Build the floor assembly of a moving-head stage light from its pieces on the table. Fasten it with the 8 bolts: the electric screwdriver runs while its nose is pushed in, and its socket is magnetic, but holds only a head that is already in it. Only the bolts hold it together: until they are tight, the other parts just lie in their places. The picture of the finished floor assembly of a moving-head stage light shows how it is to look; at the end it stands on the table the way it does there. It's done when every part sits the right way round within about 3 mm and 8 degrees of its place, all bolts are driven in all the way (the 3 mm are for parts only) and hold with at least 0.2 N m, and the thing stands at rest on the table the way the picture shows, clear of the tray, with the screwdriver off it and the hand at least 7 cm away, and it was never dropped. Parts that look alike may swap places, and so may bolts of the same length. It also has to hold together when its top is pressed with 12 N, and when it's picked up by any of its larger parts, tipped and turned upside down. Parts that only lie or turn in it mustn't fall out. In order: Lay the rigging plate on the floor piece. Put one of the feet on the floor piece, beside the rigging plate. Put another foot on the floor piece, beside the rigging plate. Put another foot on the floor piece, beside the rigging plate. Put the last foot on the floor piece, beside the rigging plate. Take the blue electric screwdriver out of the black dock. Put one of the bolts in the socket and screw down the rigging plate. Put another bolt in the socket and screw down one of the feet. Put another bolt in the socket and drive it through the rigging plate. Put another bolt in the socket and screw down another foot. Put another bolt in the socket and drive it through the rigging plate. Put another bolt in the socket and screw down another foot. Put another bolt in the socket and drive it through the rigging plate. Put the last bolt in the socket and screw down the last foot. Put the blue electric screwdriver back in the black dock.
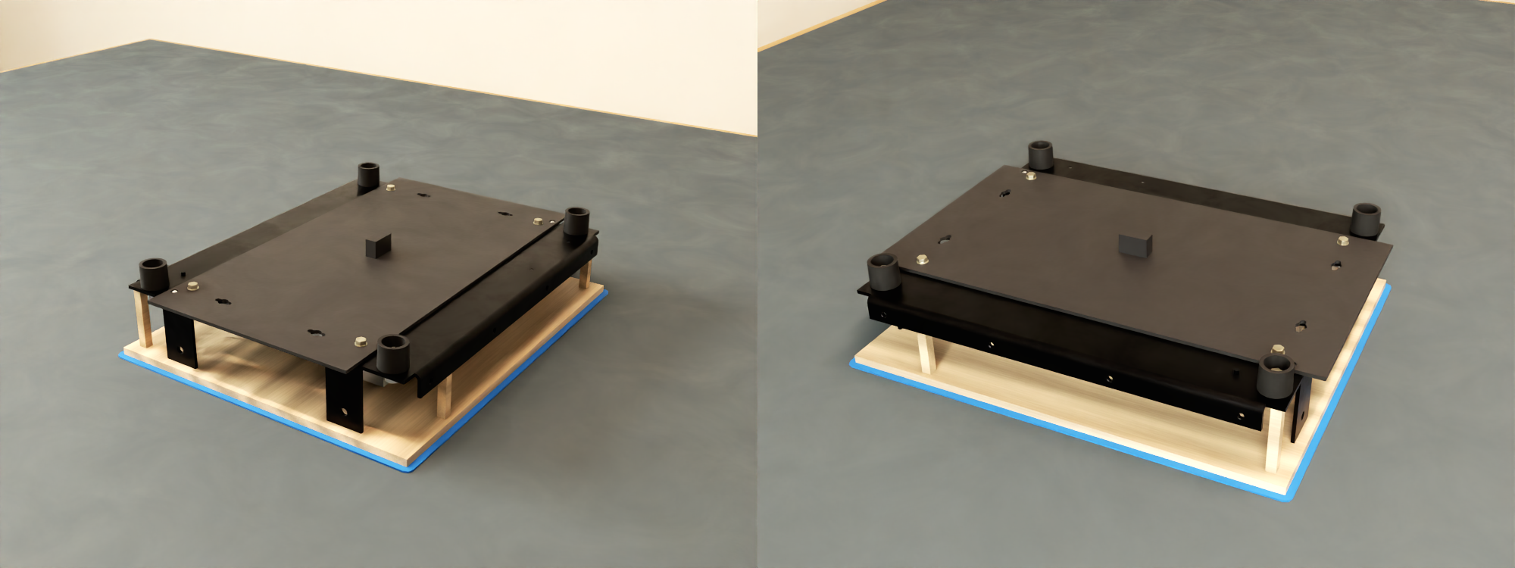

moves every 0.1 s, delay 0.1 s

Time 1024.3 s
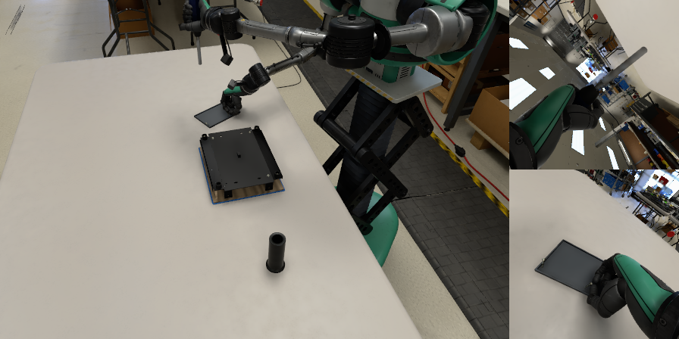C542 R475699551485598486432499574000t517538607i518557608m506543574r490540566l479539560e562649598 L441602528401507515485487402000t535436602i520462567m505463567r491467563l478468560e550580448

R499501502
R499501502 Li501493492r499490490
R499501502
R498501501
R498501501
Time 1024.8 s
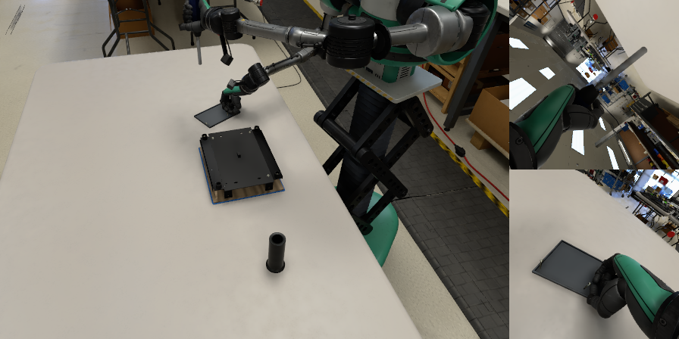C542 R474699552485598487432499574000t517538606i519556608m506543574r490540566l479539560e562649598 L441602528401507515485487402000t535436602i520462567m505463567r491467562l478468560e550580448

R499502501
R499502502
R499501502
hold
hold
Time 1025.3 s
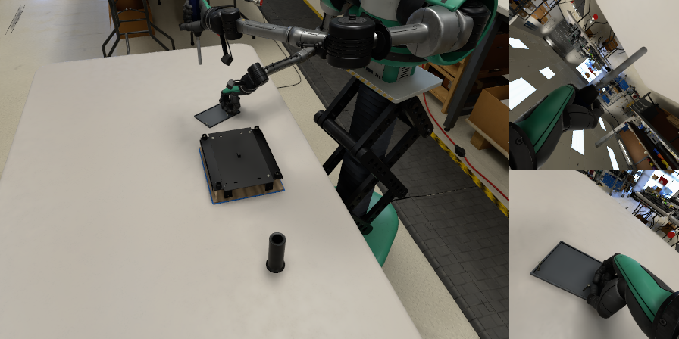C542 R473699553484598487432499574000t518538606i519556608m506543574r490540566l479539560e562649598 L441602528401507515485487402000t535436602i520462567m505463567r491467562l478468560e550580448

hold
L500499500
Re566517389
Ll500490488
R506504504i500501500
R509501506t500499500 Lr498490491
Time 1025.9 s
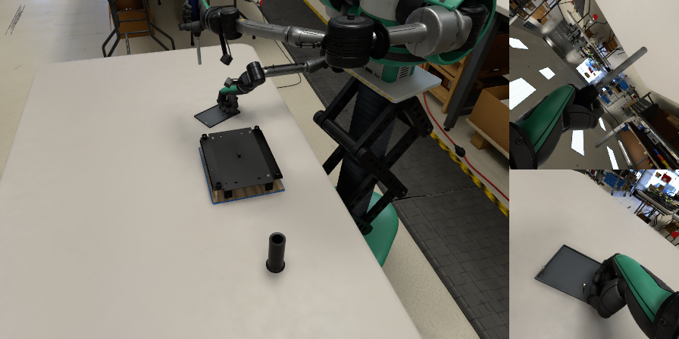C542 R473699552485598486432500573000t518538606i519557608m506543574r490540566l479539560e577653572 L441601528401507514485487402000t535436602i520462567m505463567r491467563l478468560e550580448

R505493504e505499501
R508487508i500501500e504498520
R516484514e508495533
R519485514e510493535
R516489510e508494527 Li500493492
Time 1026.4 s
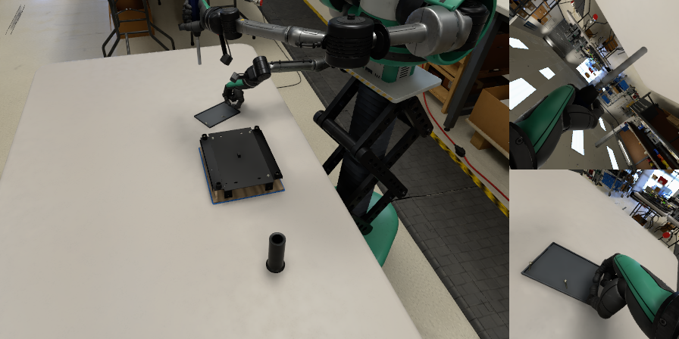C542 R479693557484598487432499574000t517537607i519558608m506543575r490540566l479539560e581651582 L440602529401507515485487402000t535436602i520462567m505463567r490467563l478468560e550580448

R510494506
hold
Lm499491491r499490490
R500499500
Ll499491487
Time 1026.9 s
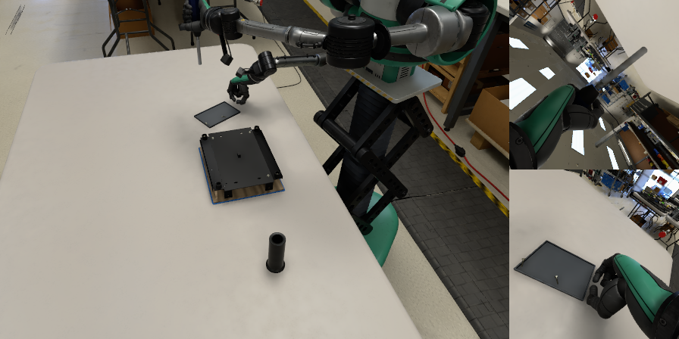C542 R481692559485598487432499574000t517537607i519558608m506543575r490540566l479539560e583650585 L440602528401507515485487402000t535436602i520461567m505463567r490467563l478468560e550580448

Lm500491491
hold
hold
hold
Li501494492
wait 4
Lr500490490
hold
hold
hold
Lm500491491l500490487
hold
Lr499490491
hold
hold
hold
Lr498490490l500491486
hold
hold
